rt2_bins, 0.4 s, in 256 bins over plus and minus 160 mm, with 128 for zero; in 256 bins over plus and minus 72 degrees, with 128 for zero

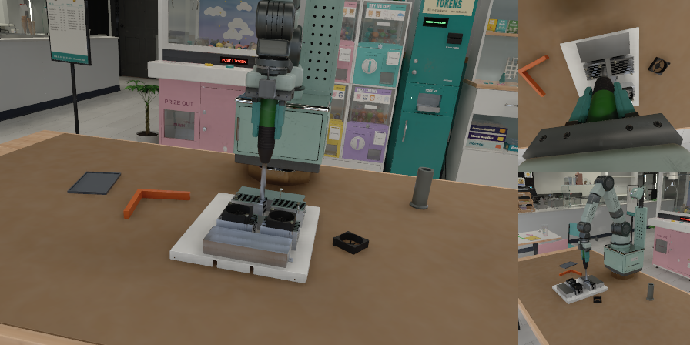R 348 9 216, 0 0 -100, 1 100 0, 37. Camera 1210 152 428, -93 -17 -33, -20 98 7

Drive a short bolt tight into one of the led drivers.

0 156 120 163 128 128 128 254
